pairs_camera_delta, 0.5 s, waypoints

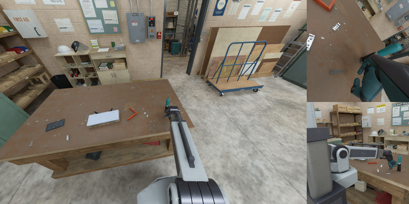R 157 159 1029, 21 76 62, -27 -57 78, 0, tips 18 34 104, 19 61 104, 6 36 86, -9 31 78, -18 32 70. Base. Camera 872, 0 -74 -67

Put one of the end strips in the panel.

position x=-3 y=+0 z=+14 rotation rx=-6.8 ry=-14.1 rz=-28.1 thumb thumb_x=-1 thumb_y=+0 thumb_z=+1 index index_x=+0 index_y=+0 index_z=+0 middle middle_x=+0 middle_y=+0 middle_z=+0 ring ring_x=+0 ring_y=+0 ring_z=-1 little little_x=+0 little_y=+0 little_z=+1 | base forward=+0 left=+0 turn_left=+0.0
